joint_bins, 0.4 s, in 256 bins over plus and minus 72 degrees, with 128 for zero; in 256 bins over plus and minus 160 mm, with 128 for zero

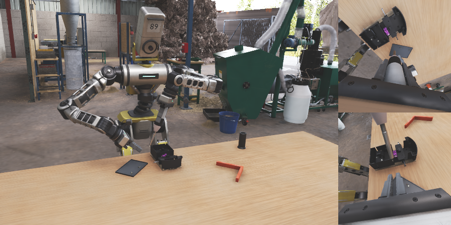R joints 38 52 -50 96 -74 64 -68, 429 -146 88, 0 77 -64, 100 0 -1, 9. L joints 84 18 -76 94 -89 83 -57, 433 -41 228, 0 -35 -94, 75 -62 23, 36. Torso joints 393. Base. Camera 1658 -474 643, -89 35 -28, 36 93 3

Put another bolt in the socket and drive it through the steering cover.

126 121 128 128 128 123 129 0 135 123 120 121 127 144 127 61 128 128 128 128
